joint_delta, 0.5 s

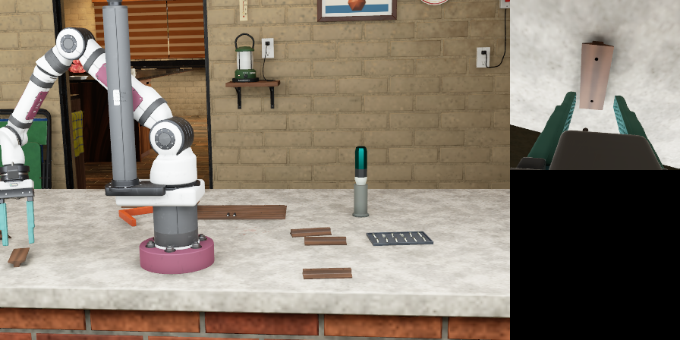R joints -82 40 105 6 51 35, -5 376 52, -25 -9 -96, 32 -95 1, 46. Camera -1460 -347 487, 98 11 -18, 11 -99 -2

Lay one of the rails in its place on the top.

R501506502512486495500
